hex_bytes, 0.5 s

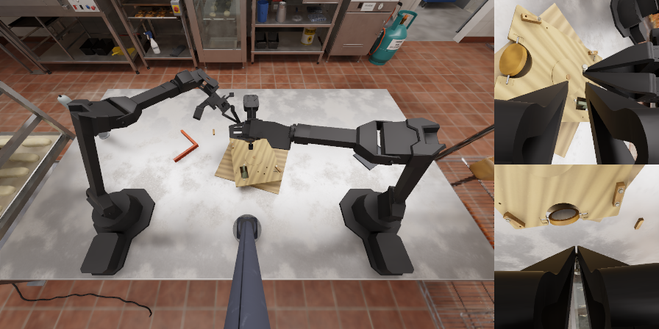R 4 505 436, -10 78 61, -99 -5 -10, 2. L -40 480 474, 65 64 -42, 18 -66 -73, 15. Head 0 60. Camera 1412, 0 87 50, 100 0 0

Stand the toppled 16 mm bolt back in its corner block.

80281E7E37F07D97EDFFF89188095D73B84C868C4C800800
